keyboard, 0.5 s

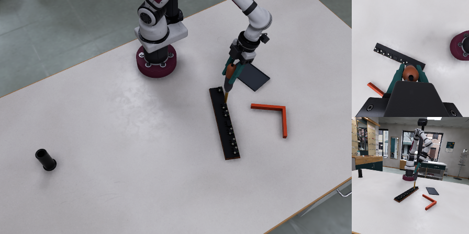R 172 981 743, -29 95 -15, -46 0 89, 32. Camera 1184, -1 86 51, 100 1 0

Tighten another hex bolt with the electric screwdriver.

> f4 x32
